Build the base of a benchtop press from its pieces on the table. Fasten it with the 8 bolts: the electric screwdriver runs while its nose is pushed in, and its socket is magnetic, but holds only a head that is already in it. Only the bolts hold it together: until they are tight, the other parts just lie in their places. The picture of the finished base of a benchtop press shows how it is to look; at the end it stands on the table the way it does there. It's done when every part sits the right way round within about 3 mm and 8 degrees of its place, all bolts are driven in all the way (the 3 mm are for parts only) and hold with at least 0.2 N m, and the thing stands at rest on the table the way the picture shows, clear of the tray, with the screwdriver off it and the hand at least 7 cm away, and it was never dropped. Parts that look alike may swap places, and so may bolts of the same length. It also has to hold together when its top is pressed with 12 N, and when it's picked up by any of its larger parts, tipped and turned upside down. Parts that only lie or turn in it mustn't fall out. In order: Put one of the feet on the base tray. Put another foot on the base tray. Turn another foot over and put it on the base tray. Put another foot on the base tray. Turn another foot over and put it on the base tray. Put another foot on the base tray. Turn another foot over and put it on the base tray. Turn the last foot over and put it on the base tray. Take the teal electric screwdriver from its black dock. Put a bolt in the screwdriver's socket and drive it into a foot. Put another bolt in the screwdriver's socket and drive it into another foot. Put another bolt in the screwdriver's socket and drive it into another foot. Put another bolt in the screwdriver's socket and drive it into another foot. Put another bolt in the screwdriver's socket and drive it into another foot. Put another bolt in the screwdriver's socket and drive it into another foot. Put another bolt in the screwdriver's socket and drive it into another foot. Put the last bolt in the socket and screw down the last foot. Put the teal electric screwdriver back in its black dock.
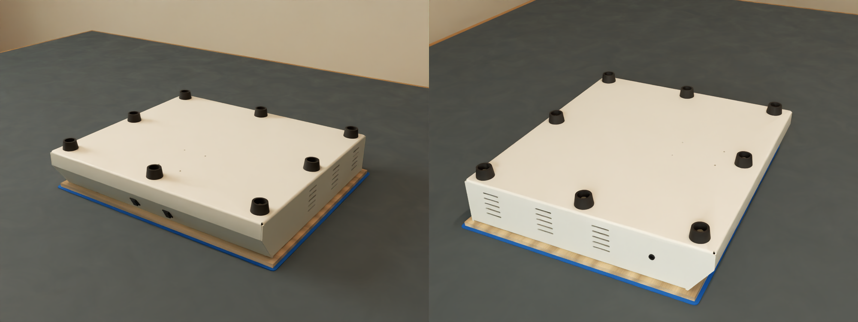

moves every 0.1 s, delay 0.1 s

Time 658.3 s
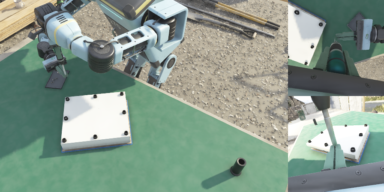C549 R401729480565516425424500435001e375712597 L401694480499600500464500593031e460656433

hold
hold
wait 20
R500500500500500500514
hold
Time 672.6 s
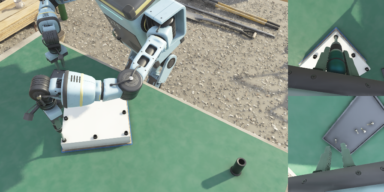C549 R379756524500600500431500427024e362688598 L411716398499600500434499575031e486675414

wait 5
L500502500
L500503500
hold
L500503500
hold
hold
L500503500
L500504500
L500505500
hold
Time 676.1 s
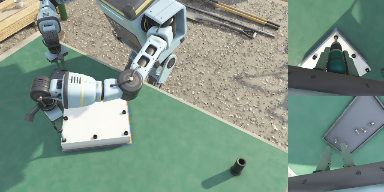C549 R379756524500600500431500427024e362688598 L411718398499600500434499575031e486676414

hold
L500505500
hold
L500505500
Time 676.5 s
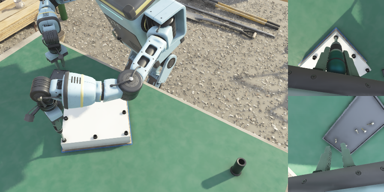C549 R379756524500600500431500427024e362688598 L411718398499600500434499575031e486676414

hold
hold
L500505500
L500506500
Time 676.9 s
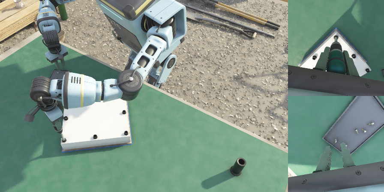C549 R379756524500600500431500427024e362688598 L411718398499600500434499575031e486676414

hold
hold
hold
R500501499500501500497
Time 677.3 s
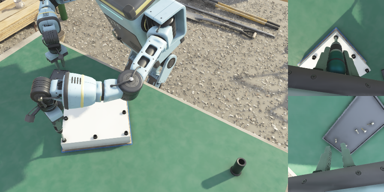C549 R379756524500600500431500427024e362688598 L411718398499600500434499575031e486676414

R501504498501504501507
R502506496501507501495
R504508494501510501500
R505508494501510501495
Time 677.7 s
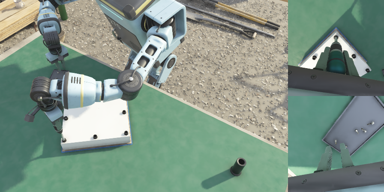C549 R380758523499600501426500433016e362690596 L411718398499600500434499575031e486676414

R504508494501509501500
R503507495501507501500
R502506497501504500500
R500506498501502500500
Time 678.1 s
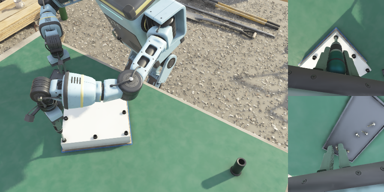C549 R381761521498600503418500442012e363692592 L411718398499600500434499575031e486676414

R500506499
R500505499
hold
hold
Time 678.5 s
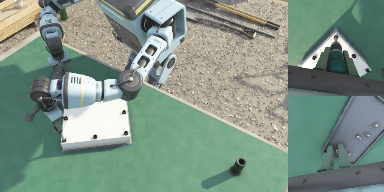C549 R381763521498600503418500443012e363693592 L411718398499600500434499575031e486676414

R500501500500500500488 L500506500
hold
hold
hold
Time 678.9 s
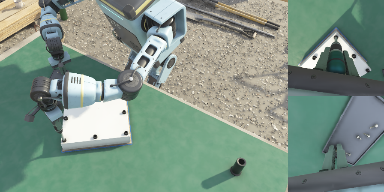C549 R382763521497600503418500443006e363693592 L411718398499600500434499575031e486676414

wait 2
R499500498
R499500493
R499500487
R499500485
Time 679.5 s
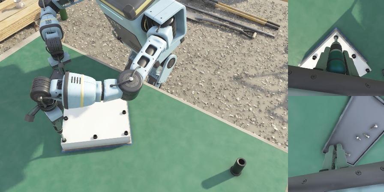C549 R381763519498600503418500443006e363694589 L411718398499600500434499575031e486676414

R499500485500500500514
R499500491499500500506
hold
R499500500500500500500
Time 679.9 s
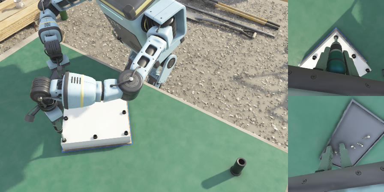C549 R381763514498600503418500443012e363695586 L411718398499600500434499575031e486676414

hold
R497500503
R494501507
R493501510
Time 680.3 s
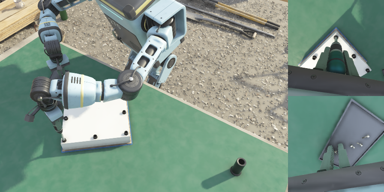C549 R380763515498600503418500443012e363694588 L411718398499600500434499575031e486676414

R494500509e498494509
R496500505
hold
hold
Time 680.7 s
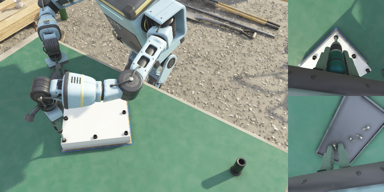C549 R378763518498600503418500443012e363693590 L411718398499600500434499575031e486676414

R500501500500500500495
hold
hold
hold
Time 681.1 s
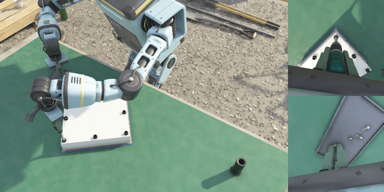C549 R378763518497600503418500443007e363693590 L411718398499600500434499575031e486676414

hold
R500500498
R501500497
R502500496
R502500496
hold
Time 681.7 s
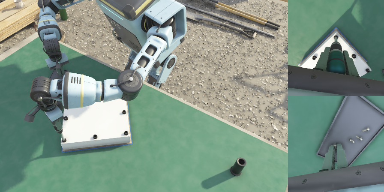C549 R379763517498600503418500443007e363693589 L411718398499600500434499575031e486676414

hold
hold
hold
hold
R500501499
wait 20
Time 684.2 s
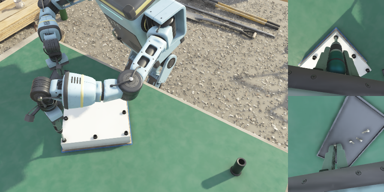C549 R379763517497600503418500443007e363693589 L411718398499600500434499575031e486676414

hold
hold
hold
hold
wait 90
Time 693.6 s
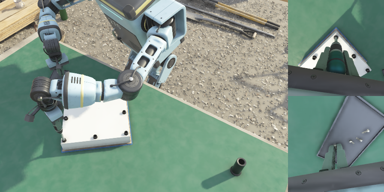C549 R379763517497600503418500443007e363693589 L411718398499600500434499575031e486676414

hold
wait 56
R500500500500500500504 L500504499
L500499499
L500493499
